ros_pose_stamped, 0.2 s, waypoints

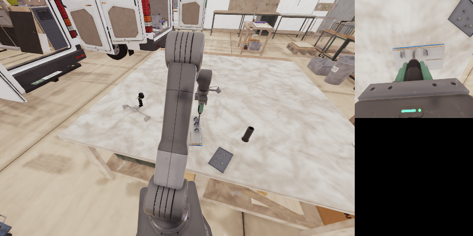R 568 -250 183, 0 -1 -100, -98 18 0, 32. Base. Camera -85 -12 736, 72 -10 -68, -13 -99 0
pose: {position: {x: 0.5680, y: -0.2497, z: 0.1829}, orientation: {x: 0.642, y: -0.767, z: 0.003, w: 0.002}}
gripper: {position: 0.0324}
base: {forward: 0.0000, left: 0.0000, turn_left: 0.000}

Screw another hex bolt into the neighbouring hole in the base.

pose: {position: {x: 0.5674, y: -0.2509, z: 0.1777}, orientation: {x: 0.642, y: -0.767, z: 0.003, w: 0.002}}
gripper: {position: 0.0228}
base: {forward: 0.0001, left: 0.0002, turn_left: 0.000}
